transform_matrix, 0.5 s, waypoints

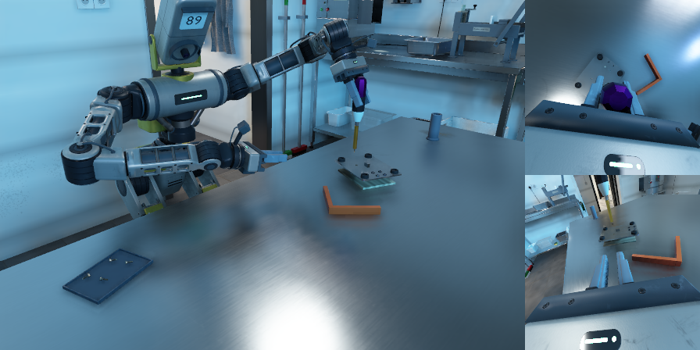R 459 51 113, 26 95 -18, 97 -26 0, 16. L 538 293 240, 51 3 -86, 7 -100 0, 32. Base. Camera 1217 -691 521, -68 61 -40, 67 75 0
right matrix: 0.051 0.965 0.257 0.459 0.176 -0.262 0.949 0.051 0.983 -0.003 -0.183 0.113; gripper: 0.016
left matrix: 0.859 0.073 0.506 0.538 0.064 -0.997 0.035 0.293 0.508 0.002 -0.862 0.240; gripper: 0.032
base: 0.000 0.000 0.000

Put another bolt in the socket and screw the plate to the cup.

right matrix: 0.050 0.965 0.257 0.459 0.173 -0.262 0.950 0.051 0.984 -0.003 -0.180 0.113
left matrix: 0.859 0.085 0.504 0.555 0.074 -0.996 0.041 0.353 0.506 0.002 -0.863 0.207; gripper: 0.022
